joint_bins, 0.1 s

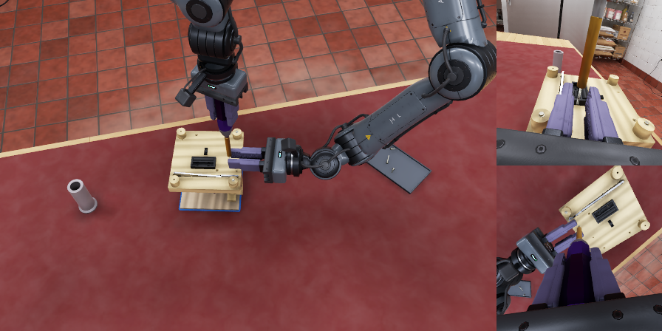R joints 96 -1 -112 100 -67 2 11, 367 56 329, 0 0 -100, 0 -100 0, 29. L joints 33 41 -108 79 37 34 -130, 362 67 170, 34 -94 -8, -94 -34 0, 18. Torso joints 616. Base. Camera 874 406 1078, -47 -28 -84, -46 89 -4

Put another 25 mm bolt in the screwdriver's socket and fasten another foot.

128 128 128 128 128 128 128 52 128 130 128 129 129 129 128 50 128 128 128 128
